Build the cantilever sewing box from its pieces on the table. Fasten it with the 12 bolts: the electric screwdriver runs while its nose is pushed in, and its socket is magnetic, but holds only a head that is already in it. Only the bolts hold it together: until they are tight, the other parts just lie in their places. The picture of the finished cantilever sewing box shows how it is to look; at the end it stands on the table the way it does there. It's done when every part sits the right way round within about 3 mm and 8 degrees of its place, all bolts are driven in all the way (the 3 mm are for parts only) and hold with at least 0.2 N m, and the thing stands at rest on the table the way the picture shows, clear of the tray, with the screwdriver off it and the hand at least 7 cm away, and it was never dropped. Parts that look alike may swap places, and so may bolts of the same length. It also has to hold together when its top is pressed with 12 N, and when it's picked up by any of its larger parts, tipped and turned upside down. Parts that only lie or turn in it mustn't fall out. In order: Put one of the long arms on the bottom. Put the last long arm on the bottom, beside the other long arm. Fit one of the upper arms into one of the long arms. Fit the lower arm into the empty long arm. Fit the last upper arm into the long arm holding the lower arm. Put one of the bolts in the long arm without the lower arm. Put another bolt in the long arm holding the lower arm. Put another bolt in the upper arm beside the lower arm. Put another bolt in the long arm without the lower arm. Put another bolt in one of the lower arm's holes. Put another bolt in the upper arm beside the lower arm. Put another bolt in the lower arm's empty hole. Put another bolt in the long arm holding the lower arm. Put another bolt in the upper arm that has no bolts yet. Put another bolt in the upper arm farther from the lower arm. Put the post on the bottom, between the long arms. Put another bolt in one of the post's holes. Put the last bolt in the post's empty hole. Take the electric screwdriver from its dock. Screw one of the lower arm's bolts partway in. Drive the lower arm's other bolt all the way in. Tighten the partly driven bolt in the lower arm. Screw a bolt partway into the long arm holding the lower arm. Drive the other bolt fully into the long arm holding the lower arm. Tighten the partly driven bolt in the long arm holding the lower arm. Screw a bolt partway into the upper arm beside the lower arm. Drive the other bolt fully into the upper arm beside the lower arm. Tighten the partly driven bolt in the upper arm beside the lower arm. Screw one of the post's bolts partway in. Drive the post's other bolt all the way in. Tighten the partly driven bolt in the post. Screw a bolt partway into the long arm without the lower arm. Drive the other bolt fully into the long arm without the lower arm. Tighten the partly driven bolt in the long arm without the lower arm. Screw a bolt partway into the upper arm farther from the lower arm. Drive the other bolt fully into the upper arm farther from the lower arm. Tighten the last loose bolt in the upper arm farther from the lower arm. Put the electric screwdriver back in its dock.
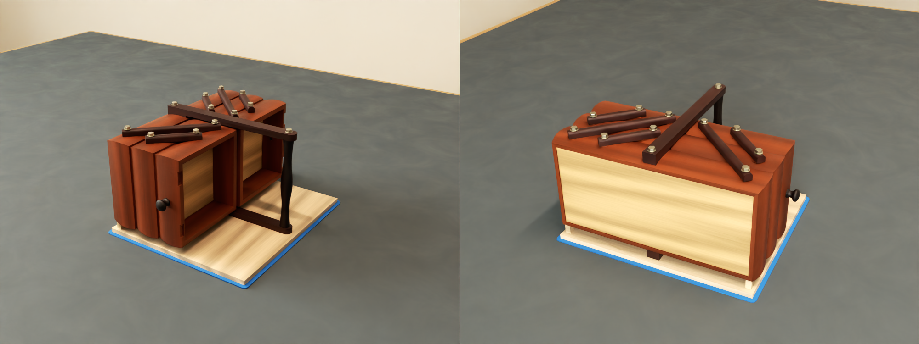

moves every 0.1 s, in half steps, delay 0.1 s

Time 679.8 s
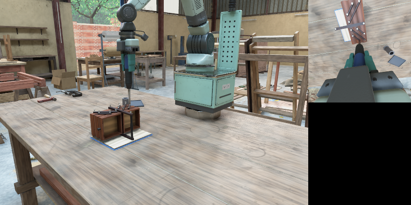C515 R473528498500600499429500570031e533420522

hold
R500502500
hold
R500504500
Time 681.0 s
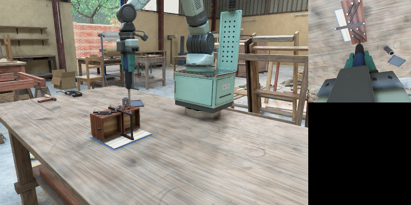C515 R473528497500600500429500570031e533420522

hold
hold
R502502501
R502500501
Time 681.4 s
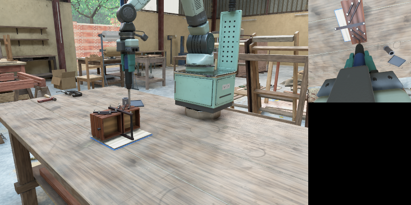C515 R473528497500600500429500570031e533420522

R502502500
R500506500
hold
R500506500
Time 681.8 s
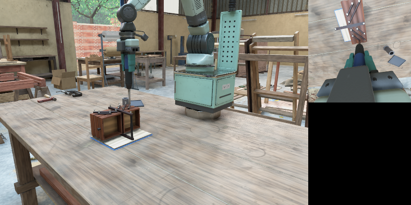C515 R473528497500600500429500570031e533420522

hold
hold
hold
hold
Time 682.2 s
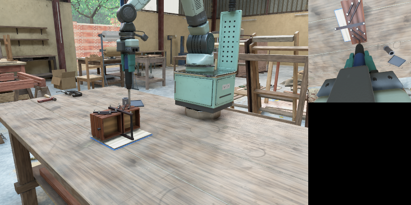C515 R473528497500600500429500570031e533420522

hold
hold
hold
hold
